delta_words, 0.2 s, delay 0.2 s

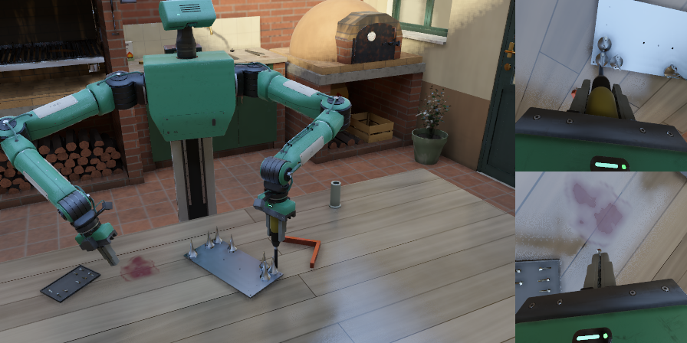R -453 807 1128, 39 92 1, 89 -37 -28, 2. L 40 734 1147, -1 100 -1, -72 0 70, 34. Base. Camera 1637, -1 42 91, 100 2 0

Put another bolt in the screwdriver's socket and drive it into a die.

R right 52 up 11 away 1 tipaway 16 cw 25 tipright 7 close 2 L down 5 tipaway 0 close 34 B500500500
